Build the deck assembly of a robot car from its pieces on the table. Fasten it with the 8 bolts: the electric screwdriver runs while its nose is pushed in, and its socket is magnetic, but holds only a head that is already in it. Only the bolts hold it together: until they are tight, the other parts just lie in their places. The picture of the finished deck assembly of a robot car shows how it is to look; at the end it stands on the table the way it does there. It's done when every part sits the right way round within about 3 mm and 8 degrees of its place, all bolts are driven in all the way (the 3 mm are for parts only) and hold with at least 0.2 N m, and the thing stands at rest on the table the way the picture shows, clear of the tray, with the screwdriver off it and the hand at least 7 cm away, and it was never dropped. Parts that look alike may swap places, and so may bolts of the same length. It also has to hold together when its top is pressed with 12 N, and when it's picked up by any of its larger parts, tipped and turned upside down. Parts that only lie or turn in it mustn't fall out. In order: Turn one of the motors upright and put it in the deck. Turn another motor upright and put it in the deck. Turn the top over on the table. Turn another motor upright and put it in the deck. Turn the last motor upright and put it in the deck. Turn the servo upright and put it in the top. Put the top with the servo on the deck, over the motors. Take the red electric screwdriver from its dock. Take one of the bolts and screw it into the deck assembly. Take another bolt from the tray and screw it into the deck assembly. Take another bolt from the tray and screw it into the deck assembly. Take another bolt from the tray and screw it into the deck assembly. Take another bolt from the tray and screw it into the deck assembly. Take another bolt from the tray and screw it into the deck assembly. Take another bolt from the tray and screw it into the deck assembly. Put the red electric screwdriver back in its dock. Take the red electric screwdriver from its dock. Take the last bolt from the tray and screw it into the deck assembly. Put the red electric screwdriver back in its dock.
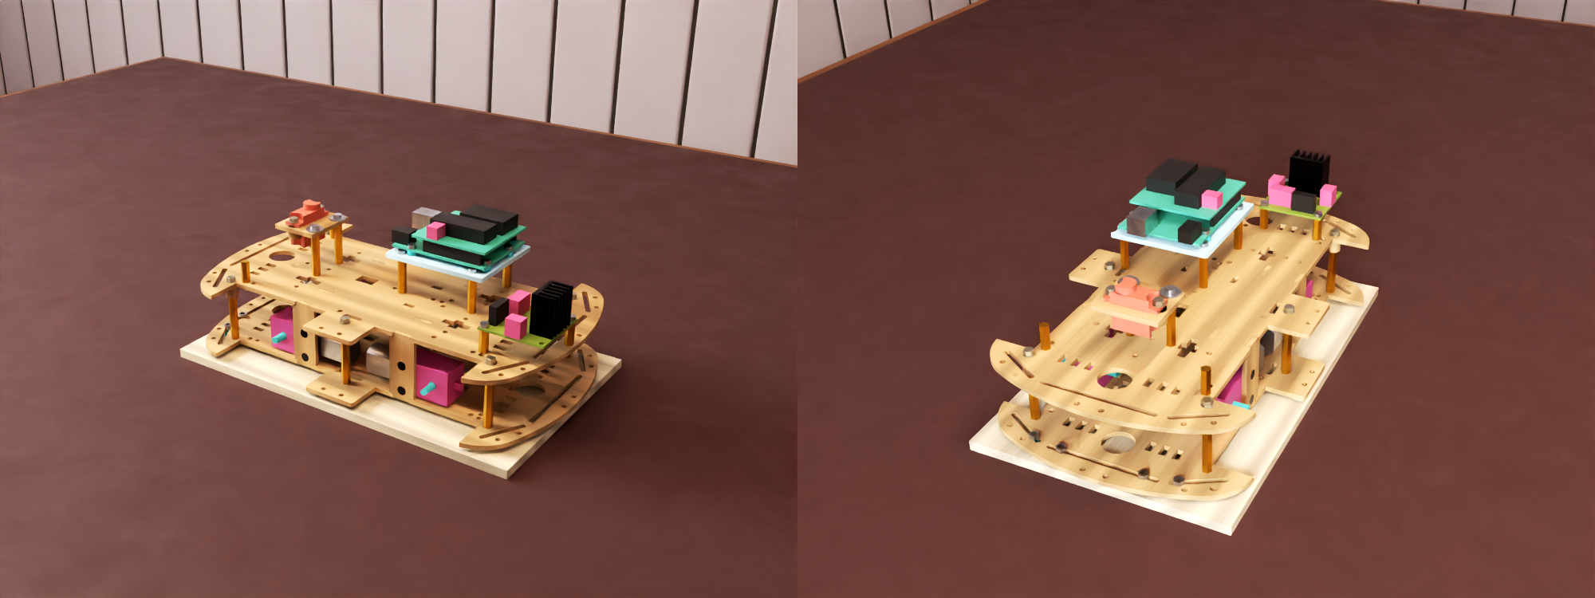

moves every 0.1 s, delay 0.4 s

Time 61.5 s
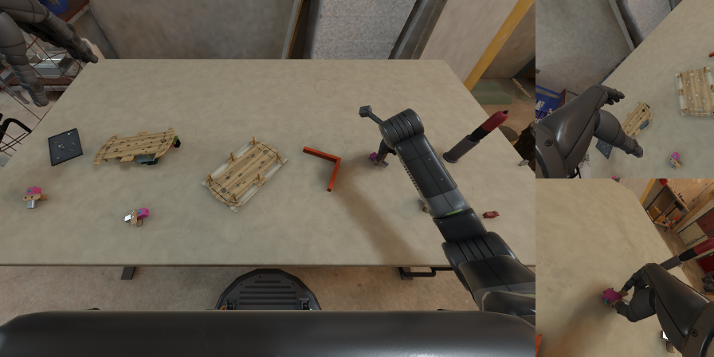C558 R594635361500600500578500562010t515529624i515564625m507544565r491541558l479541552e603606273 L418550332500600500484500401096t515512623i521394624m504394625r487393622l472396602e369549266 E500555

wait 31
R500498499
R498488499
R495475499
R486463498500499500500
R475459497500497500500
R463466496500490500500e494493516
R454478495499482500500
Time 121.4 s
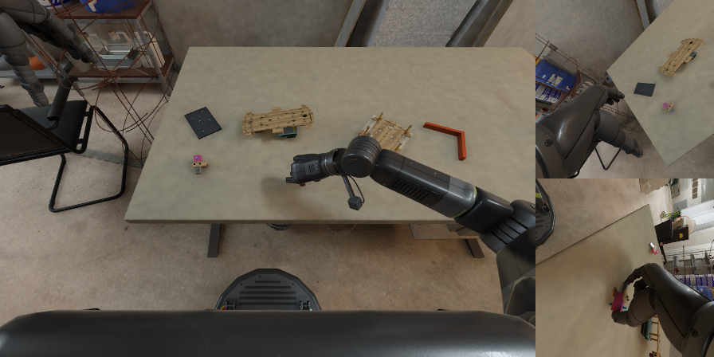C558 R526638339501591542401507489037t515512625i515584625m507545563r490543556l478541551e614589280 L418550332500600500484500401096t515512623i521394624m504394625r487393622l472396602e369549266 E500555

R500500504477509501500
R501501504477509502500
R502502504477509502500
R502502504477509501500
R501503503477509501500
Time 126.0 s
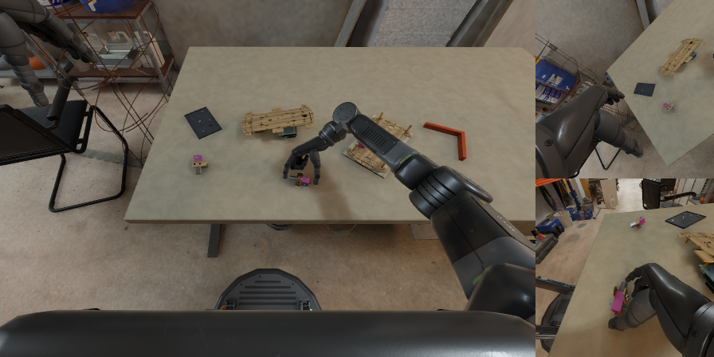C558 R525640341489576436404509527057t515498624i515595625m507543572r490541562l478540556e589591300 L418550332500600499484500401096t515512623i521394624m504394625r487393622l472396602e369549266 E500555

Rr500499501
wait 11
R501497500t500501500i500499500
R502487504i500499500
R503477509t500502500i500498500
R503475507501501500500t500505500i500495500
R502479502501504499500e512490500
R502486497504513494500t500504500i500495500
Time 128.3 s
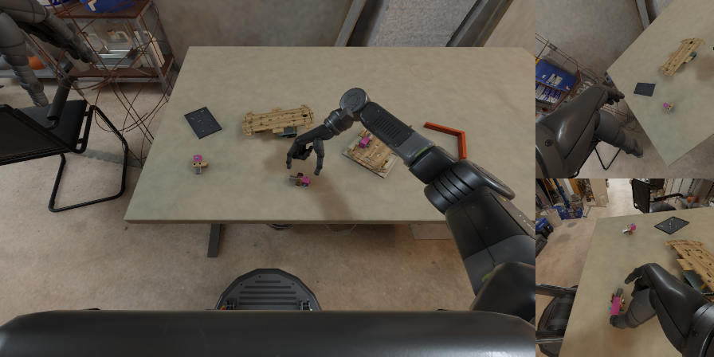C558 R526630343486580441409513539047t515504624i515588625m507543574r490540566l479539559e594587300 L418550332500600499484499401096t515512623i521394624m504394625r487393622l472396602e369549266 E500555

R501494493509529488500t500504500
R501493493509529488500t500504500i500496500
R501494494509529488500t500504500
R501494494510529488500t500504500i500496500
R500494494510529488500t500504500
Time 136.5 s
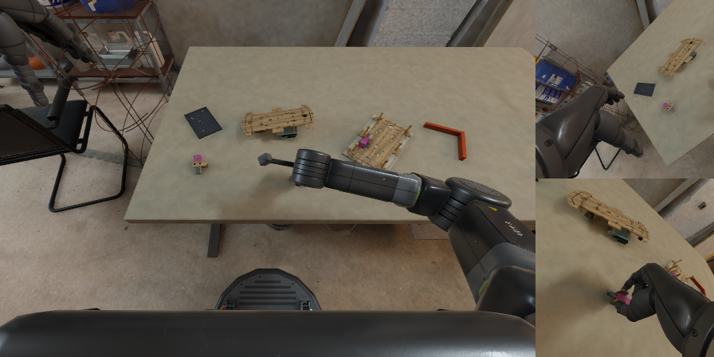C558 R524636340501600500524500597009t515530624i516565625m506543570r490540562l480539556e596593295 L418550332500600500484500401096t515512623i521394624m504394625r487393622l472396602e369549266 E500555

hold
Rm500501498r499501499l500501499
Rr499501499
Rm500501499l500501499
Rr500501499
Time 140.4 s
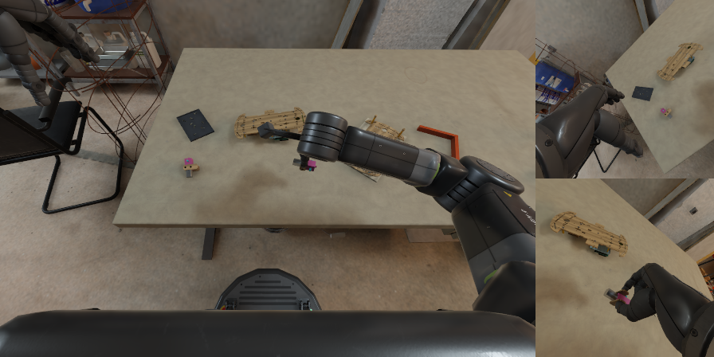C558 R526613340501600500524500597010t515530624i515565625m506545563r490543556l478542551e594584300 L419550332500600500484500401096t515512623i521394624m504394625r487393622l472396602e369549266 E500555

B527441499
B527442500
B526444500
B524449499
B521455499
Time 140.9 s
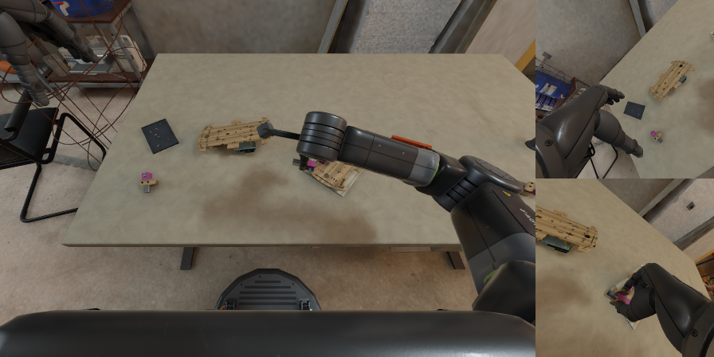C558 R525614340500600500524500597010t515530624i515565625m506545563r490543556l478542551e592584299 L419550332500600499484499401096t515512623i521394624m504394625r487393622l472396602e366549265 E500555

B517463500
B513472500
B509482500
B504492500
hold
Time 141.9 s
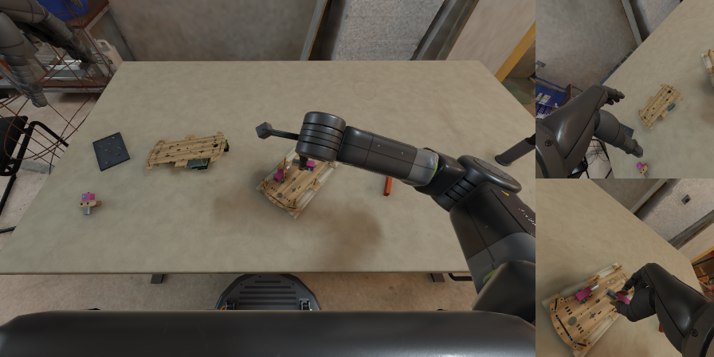C558 R524613340500600500524500597010t515530624i515565625m506545563r490543556l478542551e594584301 L418550331500600500484500401096t515512623i521394624m504394625r487393622l472396602e369549266 E500555

hold
hold
Rt501511497
hold
hold
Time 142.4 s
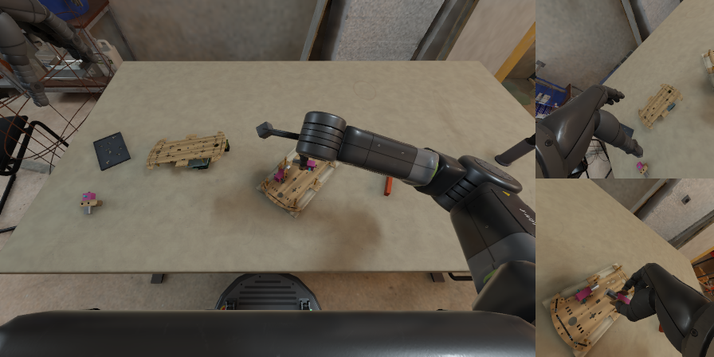C558 R524614340500600500524500597010t515530624i515565625m506545563r490543556l478542551e595584300 L418550332500600500484499401096t515512623i521394624m504394625r487393622l472396602e369549266 E500555

hold
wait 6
R502500500500498500500
R506503501500490500500
R511507503500480500500
R514509505500474500500
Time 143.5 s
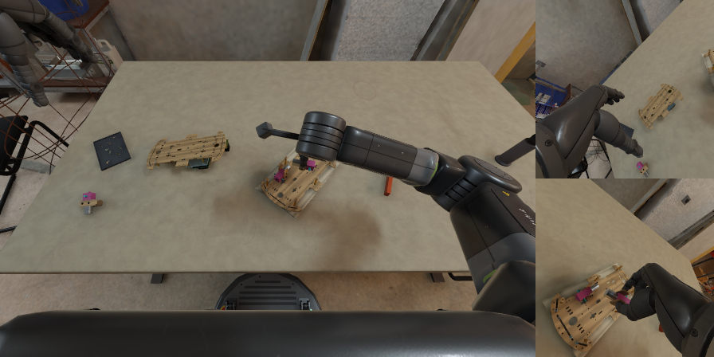C558 R524613340501600500524500597010t515530624i515565625m506545563r490543556l478542551e595584301 L418550332500600500484500401096t515512623i521394624m504394625r487393622l472396602e369549266 E500555

R515509506500473501500
R514508506500474501500
R513508505501473501500
R513508505501473501500
R514509505500473500500e521486485
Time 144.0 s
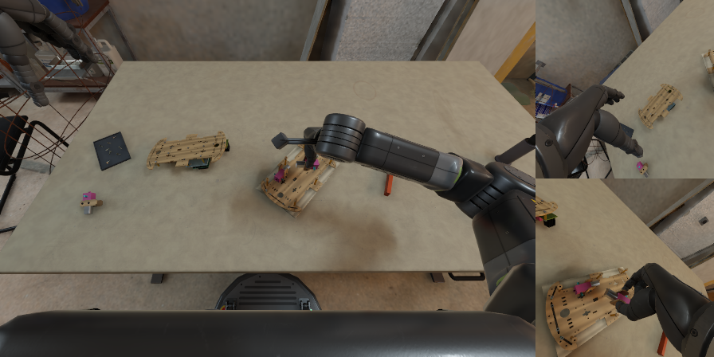C558 R528617342501600500496500600010t515530624i515565625m506545563r490543556l478542551e603583296 L418550332500600500484500401096t515512623i521394624m504394625r487393622l472396602e369549266 E500555

R514509505500473500500
R513508506500474501500
R513508506500474501500
R512506506500476501500
R509504503500485500500
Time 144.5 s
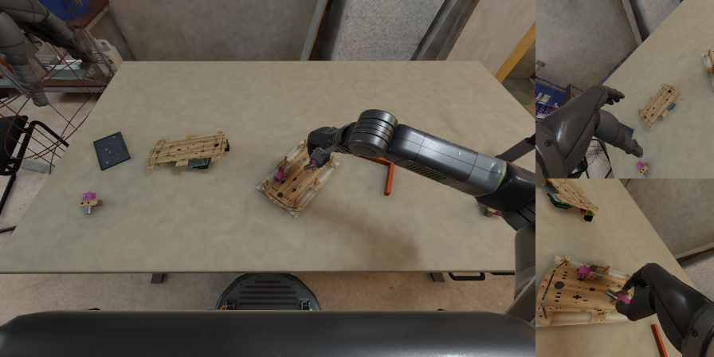C558 R534622344501600500451500587010t515530624i515565625m506545563r490543556l478542551e616577286 L418550332500600500484500401096t515512623i521394624m504394625r487393622l472396602e369549266 E500555

R504501501500494500500
hold
hold
Rt502511497
hold
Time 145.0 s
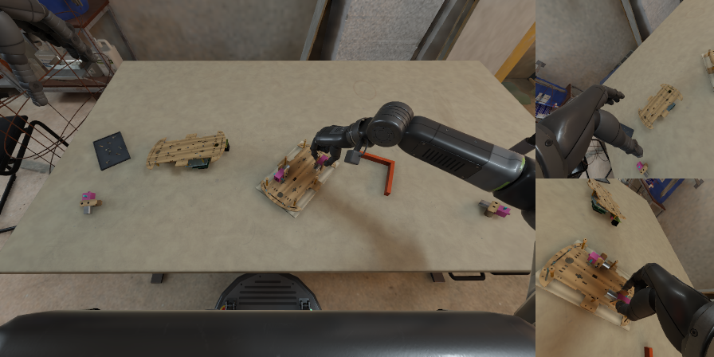C558 R540625347500600500423500564010t515530624i515565625m506545563r490543556l478542551e620573283 L418550332500600500484500401096t515512623i521394624m504394625r487393622l472396602e369549266 E500555

hold
Rt501511497
hold
hold
hold
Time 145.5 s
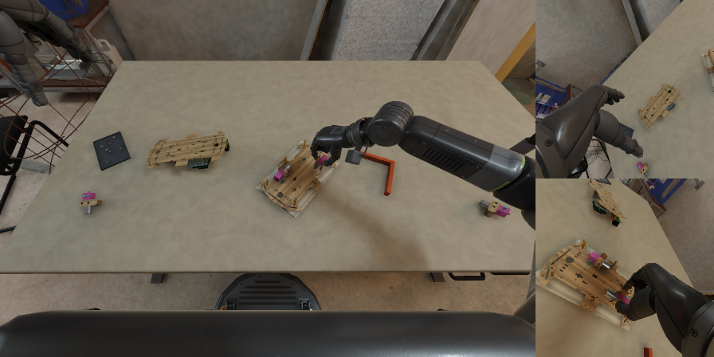C558 R540625347500600500423500564010t515530624i515565625m506545563r490543556l478542551e620573283 L418550332500600500484500401096t515512623i521394624m504394625r487393622l472396602e369549266 E500555

hold
hold
hold
hold
hold
hold
Rt500511497
hold
hold
hold
hold
hold
hold
Rt501511497
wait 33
Ri502490497
hold
hold
hold
hold
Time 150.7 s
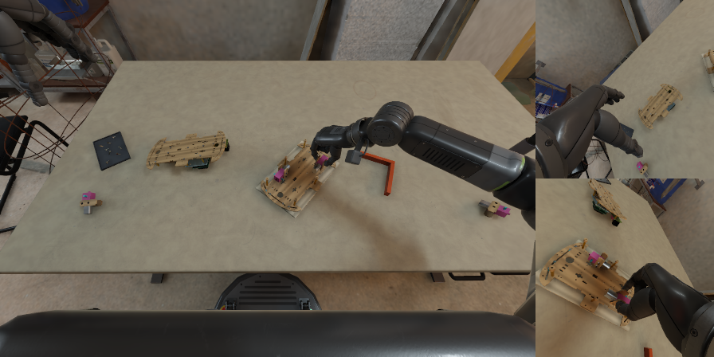C558 R540625347500600500423500564010t515530624i515565625m506545563r490543556l478542551e620573283 L418550332500600500484500401096t515512623i521394624m504394625r487393622l472396602e369549266 E500555

Rt502511496
hold
Rt502511497
Ri501489497
hold
hold
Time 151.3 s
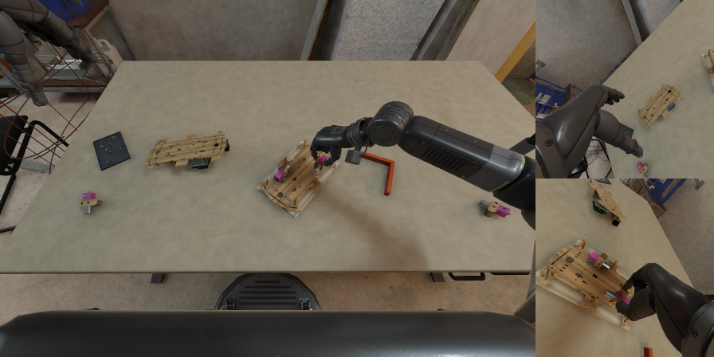C558 R540625347500600500423500564010t515530624i516565625m506545563r490543556l478542551e620573283 L418550332500600500484500401096t515512623i521394624m504394625r487393622l472396602e369549266 E500555

hold
Rt501511497
hold
hold
hold
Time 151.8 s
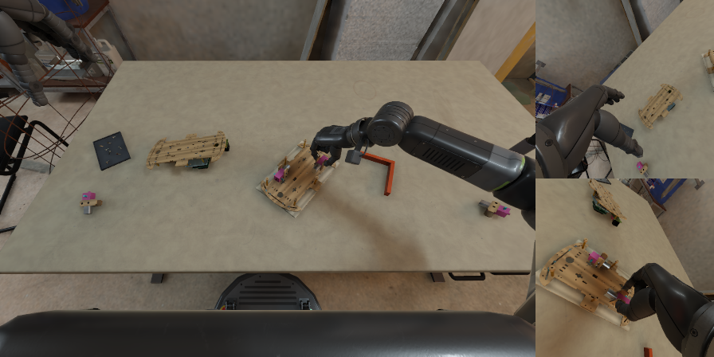C558 R540625347500600500423500564010t516530624i515565625m506545563r490543556l478542551e620573283 L418550332500600500484500401096t515512623i521394624m504394625r487393622l472396602e369549266 E500555

Rt500511497
R500501498502500500500
R500510495509500497500
R501518492515500496500
R500517493513500497500
R500512495507500499500
R500506498
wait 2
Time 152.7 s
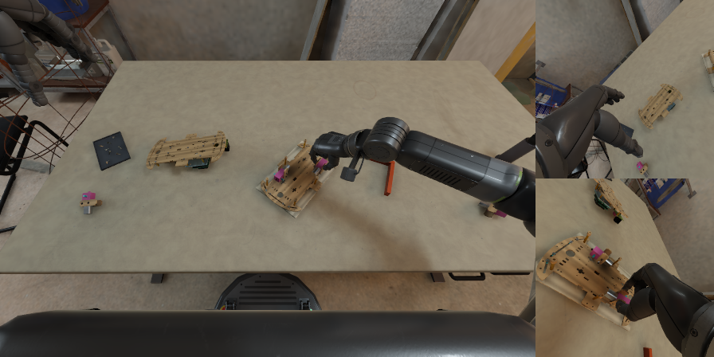C558 R540630345504599513423494564010t515530624i515565625m506545563r490543556l478542551e621575281 L418550332500600499484500401096t515512623i521394624m504394625r487393622l472396602e369549266 E500555

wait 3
R500499500501500499500
hold
hold
R500500499
hold
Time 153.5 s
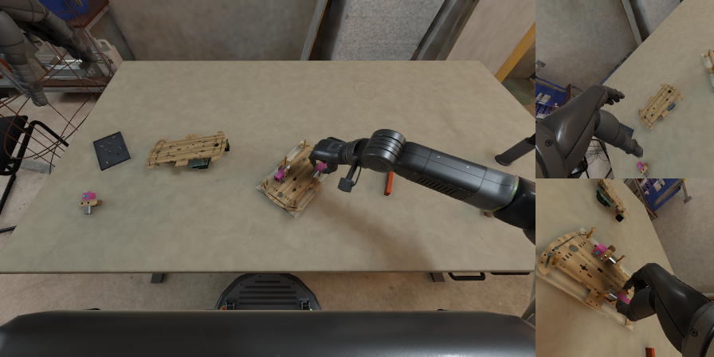C558 R540633345504599517423493563010t515530624i515565625m506545563r490543556l478542551e622577279 L418550332500600500484500401096t515512623i521394624m504394625r487393622l472396602e369549266 E500555

R500500499
R500500499
R499500498
R499500498
R498500499
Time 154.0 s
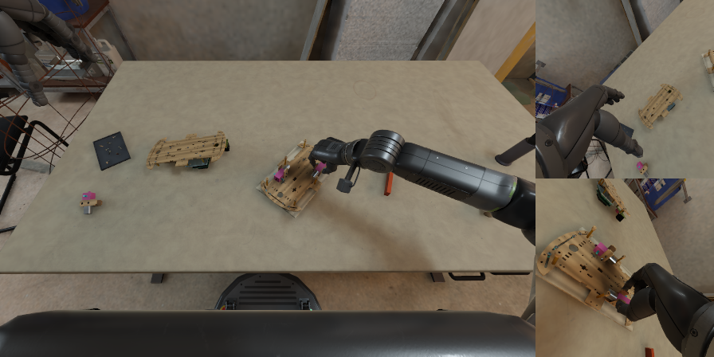C558 R539633345505598517423493563010t515530624i515565625m506545563r490543556l478542551e621578279 L418550332500600500484500401096t515512623i521394624m504394625r487393622l472396602e369549266 E500555

hold
R499499499
R499500499499500501500
R499500500498500501500
R500500502496500501500t502510497
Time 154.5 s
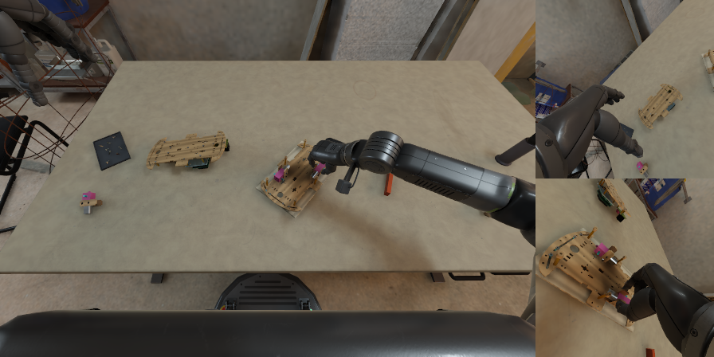C558 R539633345505598518423493563010t515530624i515565625m506545563r490543556l478542551e621578279 L418550332500600500484500401096t515512623i521394624m504394625r487393622l472396602e369549266 E500555

R501500503494500501500
R501500504493500502500
R501499504493500501500
R502499503494500500500
R502500502496500499500
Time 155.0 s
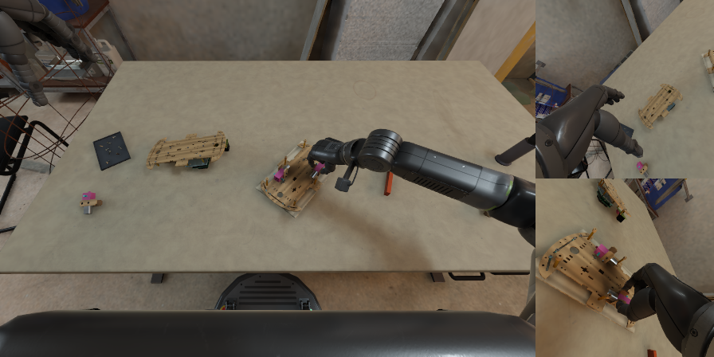C558 R538633345504599515423494564010t514530624i515565625m506545563r490543556l478542551e620578280 L418550332500600500484500401096t515512623i521394624m504394625r487393622l472396602e369549267 E500555

R502500502497500499500
hold
R502500500
R501500500
hold
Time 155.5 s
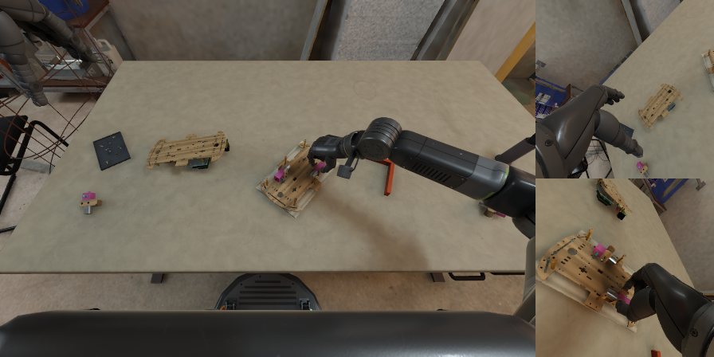C558 R539634346504600504423500564010t515530624i515565625m506545563r490543556l478542551e619577283 L418550332500600500484500401096t515512623i521394624m504394625r487393622l472396602e369549266 E500555

R500500499
R500499499
hold
hold
hold
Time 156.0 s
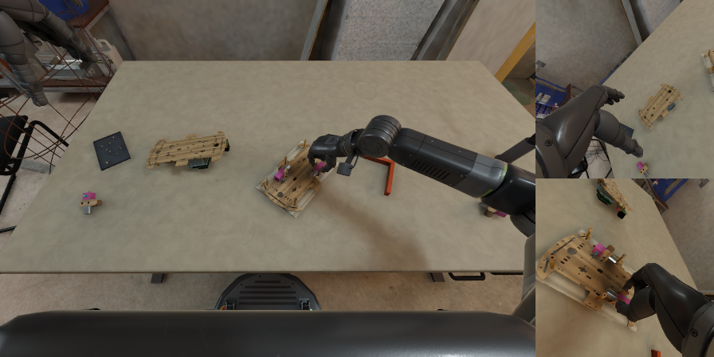C558 R539634347504600502423502564010t515530624i515565625m506545563r490543556l478542551e618577284 L418550332500600500484500401096t515512623i521394624m504394625r487393622l472396602e369549266 E500555

hold
hold
hold
Re491535487
hold
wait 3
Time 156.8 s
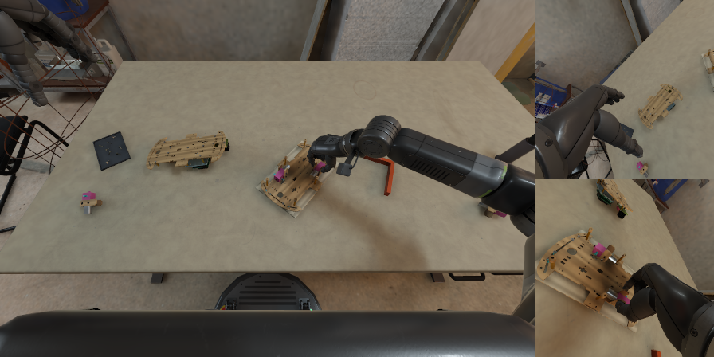C558 R539633347504600502423502564010t515530624i515565625m506545563r490543556l478542551e618577284 L418550332500600500484500401096t515512623i521394624m504394625r487393622l472396602e369549266 E500555

Rt500511497
hold
hold
hold
hold
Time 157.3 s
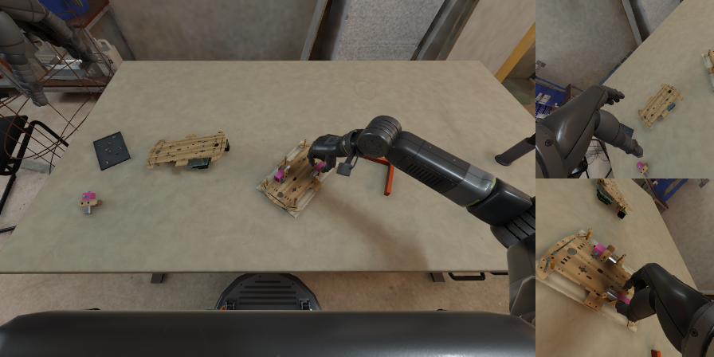C558 R539633347504600502423502564010t515530624i515565625m506545563r490543556l478542551e616585280 L418550332500600500484500401096t515512623i521394624m504394625r487393622l472396602e369549266 E500555

hold
Rt501511497
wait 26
Rt501507498i501493498
Rt500502500i500498500
Rt500499500i500501500
Rt500499500i500501500
Rt500498500i500502500
Rt500498500i500503500
Rt500494500i500506500m500499503r500499502l500499501
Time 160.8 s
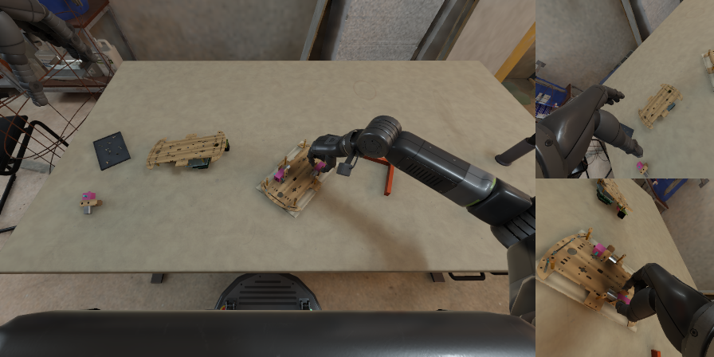C558 R539633347504600502423502564011t515529624i515566625m506545563r490543556l478542551e616585280 L418550332500600500484500401096t515512623i521394624m504394625r487393622l472396602e369549266 E500555

Rt500494500m500499506r500500504l501497503
Rm500500506r500499504l500498505
Rt500498500m500500506r500497504l500499503
Rm500500505r500497504l500500502
Rm500500504r500499505l501500502
Rt501499500
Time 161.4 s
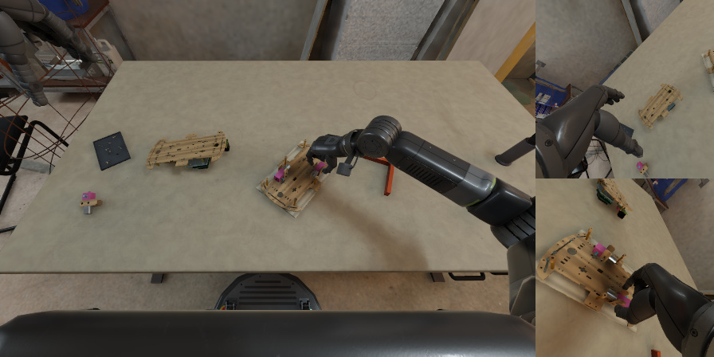C558 R539634347504600502423502564021t515522624i515573625m506544567r490543559l479539553e616585280 L418550332500600500484500401096t515512623i521394624m504394625r487393622l472396602e369549266 E500555

Rl500500502
Rl500500502
hold
Rm500500501l500500501
R501493499
R502484500
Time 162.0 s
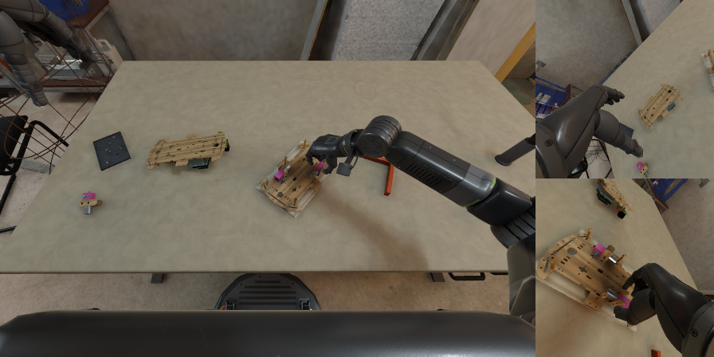C558 R539634347504600502423502564023t515520624i515573625m506544574r490540566l479539558e616585280 L418550332500600500484500401096t515512623i521394624m504394625r487393622l472396602e369549266 E500555

R502475501
R500470500
R500471499
R500476499
R500485500
R500493500
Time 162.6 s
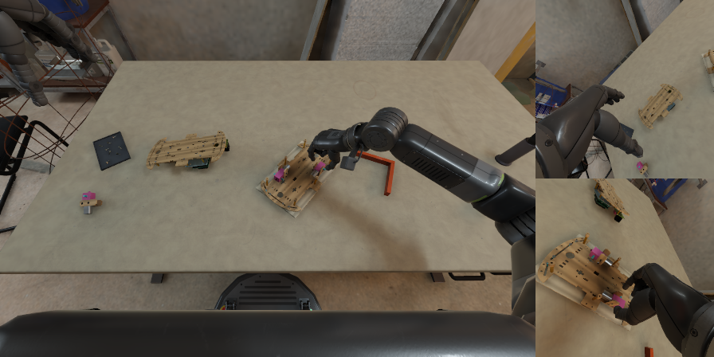C558 R539627347504600502423502564023t515520624i515573625m507544574r490540566l478539559e617584281 L418550332500600500484500401096t515512623i521394624m504394625r487393622l472396602e369549266 E500555

hold
hold
hold
hold
hold
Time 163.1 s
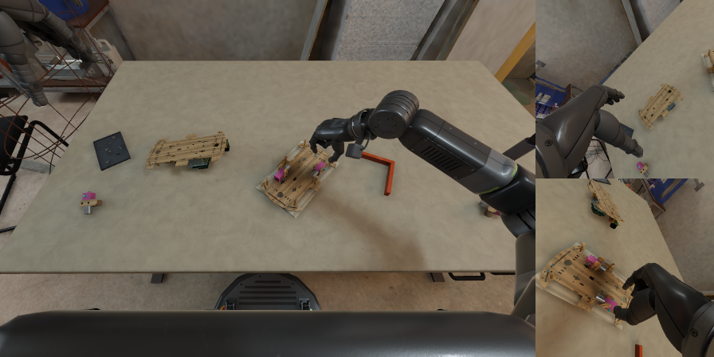C558 R539619347504600502423502564023t515520624i515573625m507544574r490540566l478539559e617580283 L418550332500600500484500401096t515512623i521394624m504394625r487393622l472396602e369549266 E500555

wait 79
Li499500500m500505500r500501500
Li497500500m500529496r500518501l500505503
Li496500500m501553477r500547490l503533506
Li496500500m502551460r502561461l507560489
Li497500500m502529457r503542450l507555459
Lm501509473r502516460l502526455
Lm500501490r501502482l501504474
Lm500500497l500499491
Lr500500498l501500498
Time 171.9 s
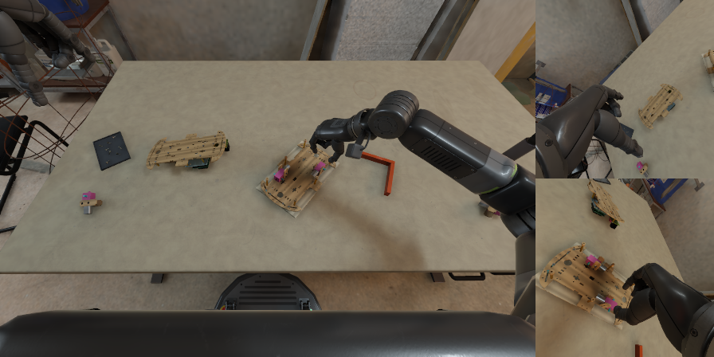C558 R539619347504600502423502564023t515520624i515573625m507544574r490540566l478539559e617580283 L418550332500600500484500401076t515512623i517395624m505447602r488445607l476434607e369549266 E500555

Ll501500498
R502497499500501500500 L501501500500501500500t500497501i500503501l500500498
R511490496500505501500 L503510502500507499500t500496501i500504501
R522481492500510501500 L506522505501514499500t500487503i500513503m500500497r500499498l500500498
R532472488500515501500 L508533508501521498500t500473504i500526503r500500497l501500497
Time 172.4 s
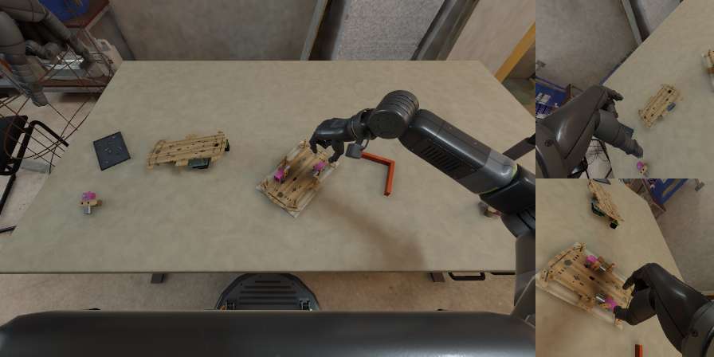C558 R539619347504600502423502564023t515520624i515573625m507544574r490540566l478539559e617580283 L418550332500600500484500401071t515512623i515396624m506456575r490460567l479461562e369549266 E500555

R538467486500518501500 L510540509501525497500t501470503i501526501m500500497r500500497
R541464486500519501500 L510544509502526497500t501469500i502526498m500500497r500500497l501499497
R542464485500519501500 L509545509502526497500t501475496i501517495m500500497l501500498
R542463485499519502500 L509544510502527497500t500490497i500502498m500500499l501500500
R542464485499519502500 L510543511502527497500t500492498i500503498m500500503r500500502l500500502
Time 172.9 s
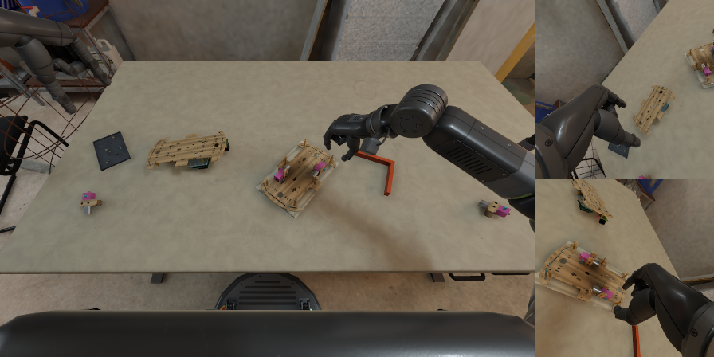C558 R549610344503600502434501575023t515520624i515573625m507544574r490540566l478539559e623576278 L421560334502600500462500407038t515492627i516422629m506456572r490460564l479461558e368552263 E500555

R542463486499519501500 L511544511502527497500t499502500i499497500m500501504r500499503l500500503
R540465487499518501500 L511545510501526497500t499504500i499496500m500501504r500499503l500500503e510519516
R533471490500515501500 L510546510501527498500t499510500i498490500m500500502r500500502l500500502
R523481492500511501500 L510545510502527498500t499501500i499498500
R512490495499506500500 L511546510502527498500
